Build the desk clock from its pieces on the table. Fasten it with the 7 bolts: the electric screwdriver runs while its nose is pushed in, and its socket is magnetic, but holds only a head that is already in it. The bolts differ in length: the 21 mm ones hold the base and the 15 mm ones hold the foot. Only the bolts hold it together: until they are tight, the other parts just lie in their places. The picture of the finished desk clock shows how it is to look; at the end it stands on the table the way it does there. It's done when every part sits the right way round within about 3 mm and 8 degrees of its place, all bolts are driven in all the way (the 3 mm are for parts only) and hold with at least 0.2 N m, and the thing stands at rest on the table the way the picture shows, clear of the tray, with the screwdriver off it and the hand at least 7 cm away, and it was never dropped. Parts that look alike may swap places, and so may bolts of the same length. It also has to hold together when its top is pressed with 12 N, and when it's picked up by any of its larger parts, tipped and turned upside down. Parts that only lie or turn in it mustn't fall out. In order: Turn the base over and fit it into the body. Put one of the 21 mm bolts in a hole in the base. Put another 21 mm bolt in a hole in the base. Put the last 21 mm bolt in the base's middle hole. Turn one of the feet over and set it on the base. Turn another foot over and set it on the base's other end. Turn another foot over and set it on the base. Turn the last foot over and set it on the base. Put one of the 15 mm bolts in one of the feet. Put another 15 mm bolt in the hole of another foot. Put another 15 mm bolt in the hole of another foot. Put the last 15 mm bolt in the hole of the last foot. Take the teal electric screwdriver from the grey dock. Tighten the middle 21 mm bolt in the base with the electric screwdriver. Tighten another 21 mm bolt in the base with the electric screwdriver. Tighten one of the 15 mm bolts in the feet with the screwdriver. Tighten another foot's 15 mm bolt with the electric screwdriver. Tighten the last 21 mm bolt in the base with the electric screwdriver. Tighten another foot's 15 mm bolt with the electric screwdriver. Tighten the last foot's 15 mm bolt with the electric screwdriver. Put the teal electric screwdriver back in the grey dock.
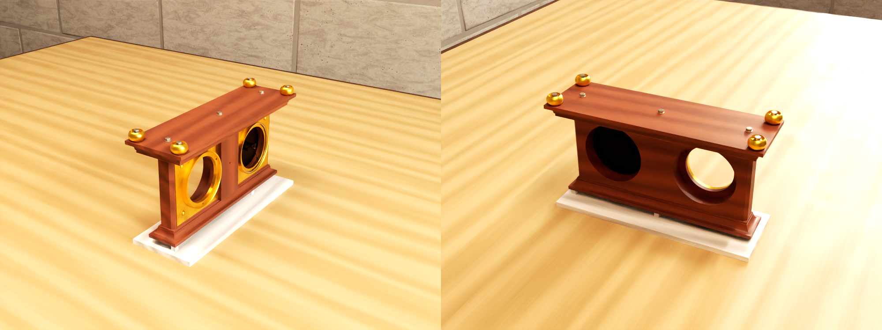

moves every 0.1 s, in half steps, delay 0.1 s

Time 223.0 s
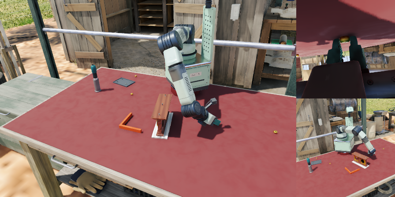C530 R581687501567564538450500587017e523582520

R500498500494500512500
R502498501487500522500
R504498501481500533500
R505500503477500540500
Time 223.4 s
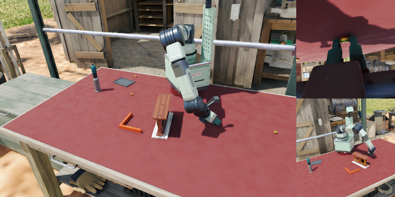C530 R582687502559573534450500587017e526577520

R505502503474500545500
R503504503474500547500
R503502503474500547500
R503502503476500545500
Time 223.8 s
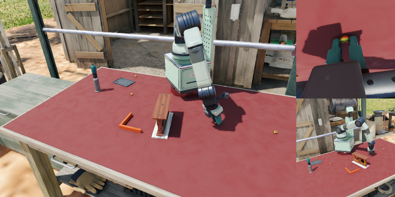C530 R583688502531593518450500587017e544561521

R505504503475500543500
R507504503480500536500
R509502502485498524500
R507504504491500514500
